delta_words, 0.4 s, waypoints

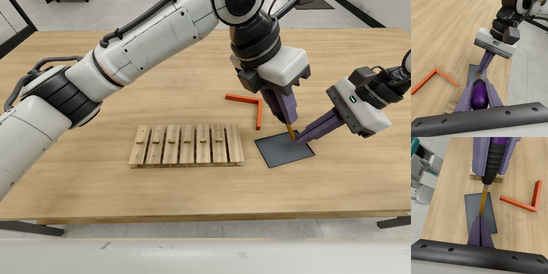R 264 385 262, -41 91 0, 0 0 100, 2. L 177 278 261, 55 84 0, 44 -29 -85, 31. Base. Camera 429, 0 82 58, 100 0 0

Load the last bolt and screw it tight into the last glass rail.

R right 0 tipaway 0 open 15 L near 1 tipaway 0 close 31 B500500500
